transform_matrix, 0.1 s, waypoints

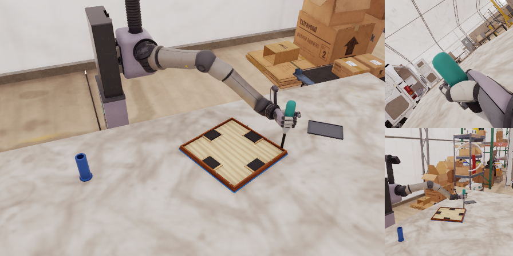R 501 -698 176, 73 -68 10, -69 -72 9, 0, tips 30 49 89, 16 28 65, 5 26 63, -7 23 60. Base. Camera -233 -1495 914, 28 74 -61, 94 -35 0
matrix: -0.012 -0.686 0.727 0.501 0.134 -0.722 -0.679 -0.698 0.991 0.089 0.100 0.176; gripper: 0.000; thumb: 0.030 0.049 0.089; index: 0.016 0.028 0.065; middle: 0.005 0.026 0.063; ring: -0.007 0.023 0.060
base: 0.000 0.000 0.000

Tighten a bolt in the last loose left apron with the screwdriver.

matrix: -0.011 -0.693 0.721 0.500 0.135 -0.715 -0.686 -0.699 0.991 0.090 0.102 0.170; thumb: 0.028 0.061 0.082; index: 0.016 0.037 0.043; middle: 0.004 0.039 0.047; ring: -0.007 0.035 0.041
base: -0.001 0.000 0.000
